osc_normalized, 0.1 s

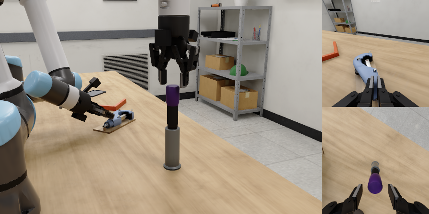R 475 -356 1006, -1 0 -100, 50 -87 0, 55. L 380 -10 819, 80 29 -53, 34 -94 0, 6. Camera 148 -1066 1163, 37 89 -29, 92 -38 0

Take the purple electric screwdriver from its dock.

[0.000, -0.001, -0.054, 0.000, 0.000, 0.000, -0.30, 0.000, 0.000, 0.000, 0.000, 0.000, 0.000, 0.81]
